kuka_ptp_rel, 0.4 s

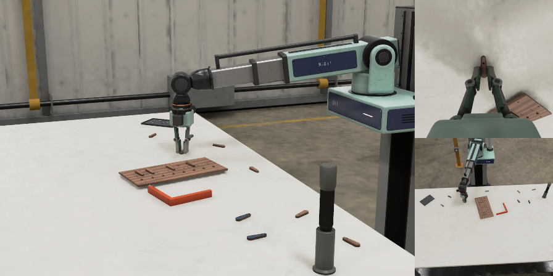R joints 15 83 82 119 0 -82 -68, 682 -171 17, 0 0 -100, -80 60 0, 14. Torso joints 600. Base. Camera 1272 1816 601, -31 -91 -26, -95 33 -1

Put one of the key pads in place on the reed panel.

PTP_REL {A1 -0.13, A2 0.88, A3 -0.8, A4 -0.9, A5 0.01, A6 -0.87, A7 0.10}
GRIP(0.0)
